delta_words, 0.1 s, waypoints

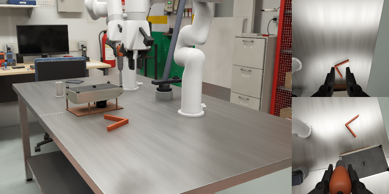R -129 148 1570, 12 94 -32, -94 1 -34, 34. L -37 148 1153, 0 100 0, -87 0 -50, 25. Camera 439, 0 23 97, 100 0 0

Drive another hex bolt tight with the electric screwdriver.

R right 3 up 2 near 6 tipaway 2 tipleft 1 close 34 L right 0 tipaway 1
